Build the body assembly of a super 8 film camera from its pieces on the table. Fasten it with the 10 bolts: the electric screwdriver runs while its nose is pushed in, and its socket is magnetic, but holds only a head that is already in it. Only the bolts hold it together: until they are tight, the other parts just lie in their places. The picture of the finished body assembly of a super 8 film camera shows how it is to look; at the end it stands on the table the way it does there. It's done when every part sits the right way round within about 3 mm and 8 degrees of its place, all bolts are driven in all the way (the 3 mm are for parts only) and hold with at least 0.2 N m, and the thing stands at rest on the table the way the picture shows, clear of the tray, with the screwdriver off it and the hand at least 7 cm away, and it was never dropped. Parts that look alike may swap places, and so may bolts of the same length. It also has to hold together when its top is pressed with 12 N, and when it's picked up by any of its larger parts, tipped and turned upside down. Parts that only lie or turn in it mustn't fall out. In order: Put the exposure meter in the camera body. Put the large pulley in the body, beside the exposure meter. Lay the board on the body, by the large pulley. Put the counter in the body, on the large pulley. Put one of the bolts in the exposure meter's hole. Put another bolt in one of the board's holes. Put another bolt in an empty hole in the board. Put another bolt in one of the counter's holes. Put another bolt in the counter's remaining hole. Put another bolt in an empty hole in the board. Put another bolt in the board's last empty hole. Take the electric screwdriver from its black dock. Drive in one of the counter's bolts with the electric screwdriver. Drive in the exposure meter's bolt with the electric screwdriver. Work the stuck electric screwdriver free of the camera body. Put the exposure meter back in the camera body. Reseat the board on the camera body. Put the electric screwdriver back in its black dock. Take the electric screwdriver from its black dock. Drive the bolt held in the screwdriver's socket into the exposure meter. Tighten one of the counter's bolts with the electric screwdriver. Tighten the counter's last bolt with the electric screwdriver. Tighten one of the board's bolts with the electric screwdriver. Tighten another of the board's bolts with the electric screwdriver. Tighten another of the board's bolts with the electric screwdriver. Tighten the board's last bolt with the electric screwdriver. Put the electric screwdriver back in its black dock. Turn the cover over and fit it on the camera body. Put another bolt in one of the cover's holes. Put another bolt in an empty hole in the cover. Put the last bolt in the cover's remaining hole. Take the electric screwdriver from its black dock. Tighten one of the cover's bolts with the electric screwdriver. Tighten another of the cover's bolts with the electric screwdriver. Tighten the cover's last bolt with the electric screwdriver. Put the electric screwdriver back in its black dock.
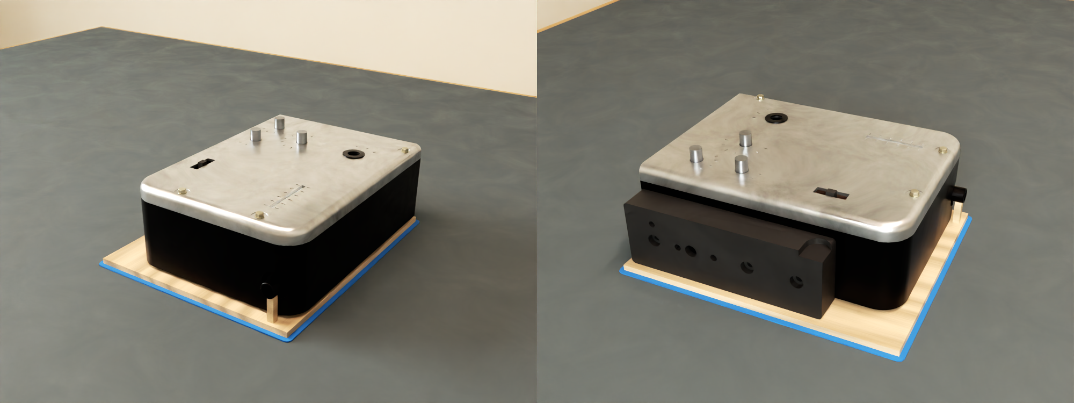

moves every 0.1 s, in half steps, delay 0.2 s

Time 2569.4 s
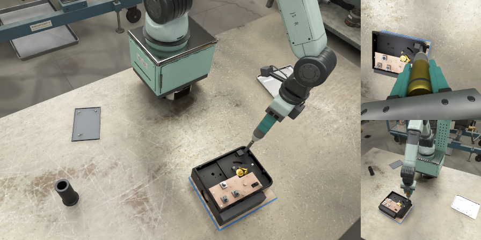C553 R573654362485599500564510576033e539542406

R497496507496500493500
hold
R504498502499500498500
R506498501499500503500
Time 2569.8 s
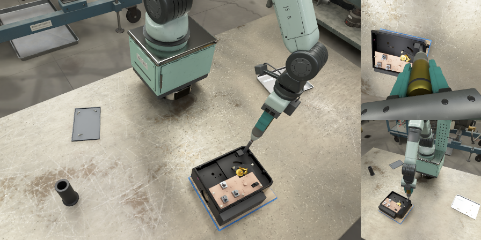C553 R571654364489599496564510577033e537540409

R509500499501500502500
R509500499500500504500
R510500501499500503500
R507500500
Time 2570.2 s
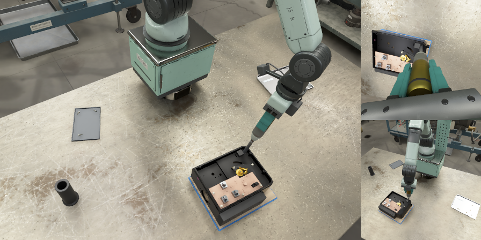C553 R572654363487599497564511576033e538541408

hold
R501502502498500497500
R497498502497500492500
R496496505497498492500
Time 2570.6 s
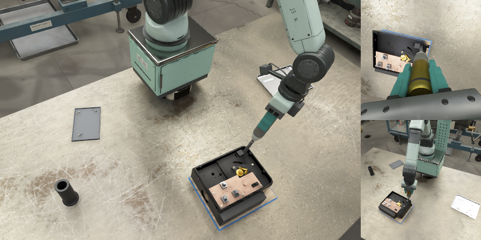C553 R573654363485599497563512576033e539541408

R496498505
R499498503499500494500
R503500501499500498500
R506498499502500499500
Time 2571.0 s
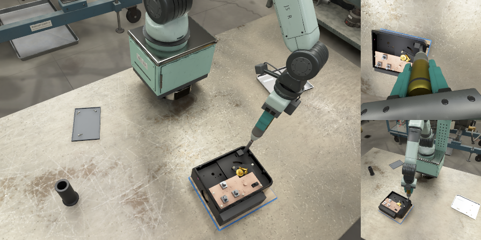C553 R572653364489599496564510576033e537540409

R507500500501500502500
R504500500
hold
R503498501
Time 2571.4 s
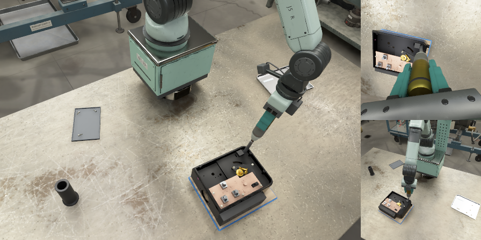C553 R572653364487599496563511577033e538540409

hold
hold
R503500501499500498500
R503498501
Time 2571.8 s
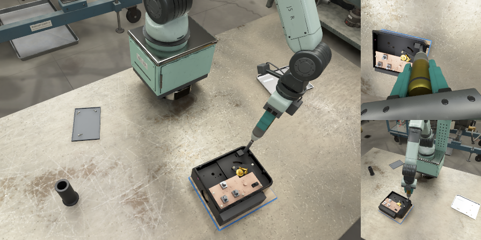C553 R572653363487599497563511576033e538540409

hold
hold
hold
hold
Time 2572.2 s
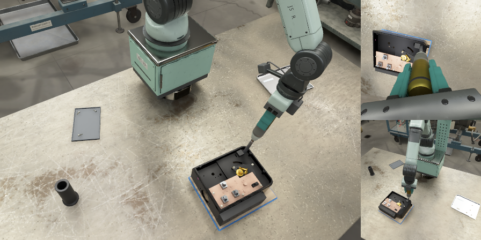C553 R572653364486599496563511577033e538540409

hold
hold
hold
hold
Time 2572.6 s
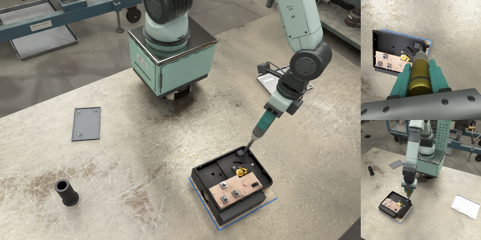C553 R572653364487599497564511576033e538540409

hold
R502502499
hold
R503502501
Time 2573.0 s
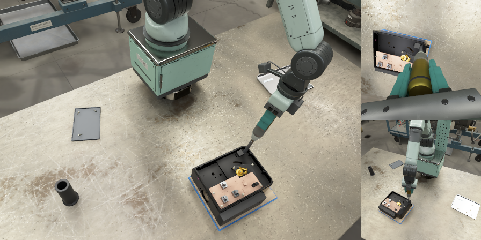C553 R572653364487599497563511577033e538540409

hold
hold
hold
R502502499
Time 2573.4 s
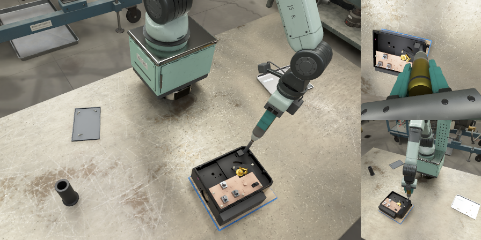C553 R573653364487599496563511576033e538540409

R507500503497500499500
R505500504497500499500
R503498505496502500500
R501498506496500498500
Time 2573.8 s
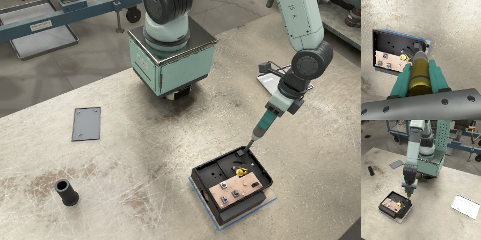C553 R573653364486599496564512576033e538540409

R496498505497502495500
R492498505497500492500
R492498505497498492500
R493498504497500492500
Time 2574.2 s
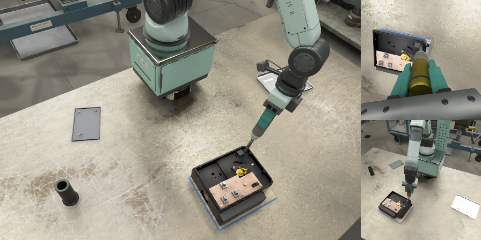C553 R572652365488599493564513576033e537539411

hold
R502500503499500498500
R506500501500500500500
R507500500499500503500
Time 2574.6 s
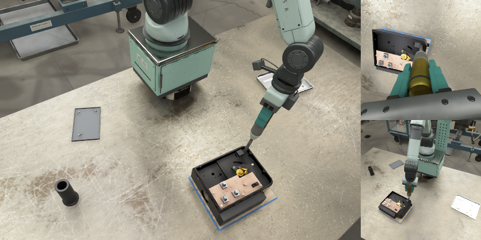C553 R571652365491599492564512576033e536537412

R511500503499500506500
hold
hold
R500502500
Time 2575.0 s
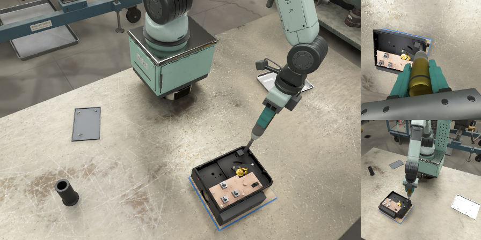C553 R573652365488599492564514576033e537538412

R498498501500498496500
R493498500500498493500
R493498500500500493500
R496498500500500493500
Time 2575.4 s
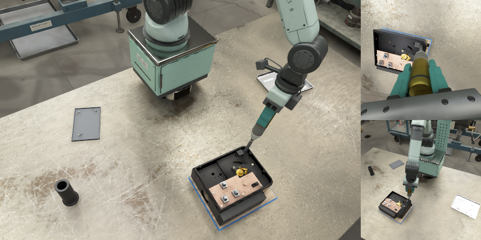C553 R572652365489599492564514576033e537538412

hold
R500502500501502497500
R507500503499500503500
R506500501
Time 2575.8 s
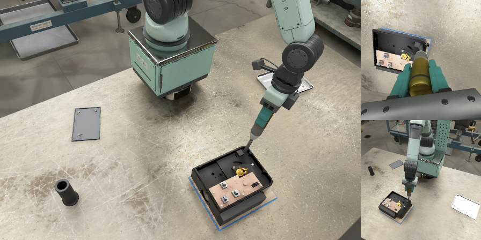C553 R571652365491599492564512576033e535537412

R502498499
hold
hold
hold
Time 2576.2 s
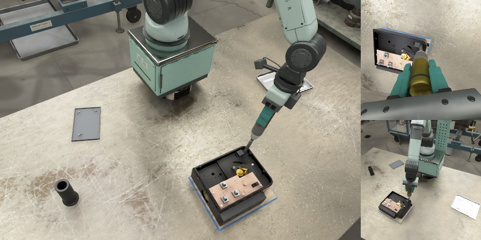C553 R572651365490599492563513576033e536537413

R503498501
hold
hold
hold
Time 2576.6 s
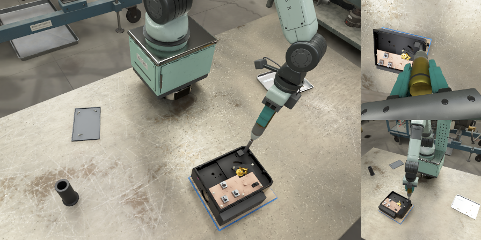C553 R572651365490599492564513576033e536537413

hold
hold
hold
R501502502
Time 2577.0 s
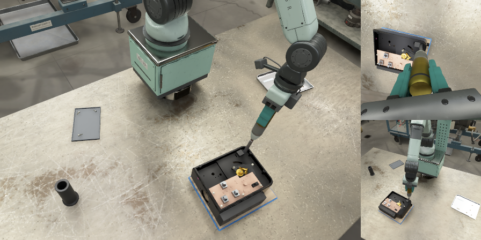C553 R572651365490599492563513577033e536537413

hold
hold
hold
R499502498
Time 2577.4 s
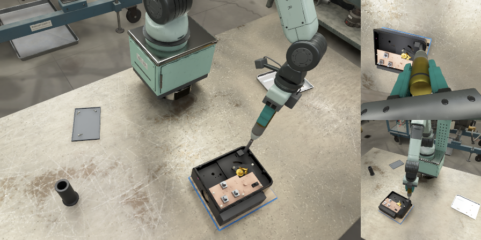C553 R572651366489599491563514576033e536537413

hold
hold
hold
hold
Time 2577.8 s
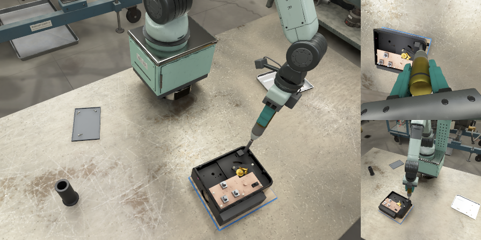C553 R572651365490599492563513576033e536537413

R501504502
R502502503
R502500503500502500500
R504504507497500502500
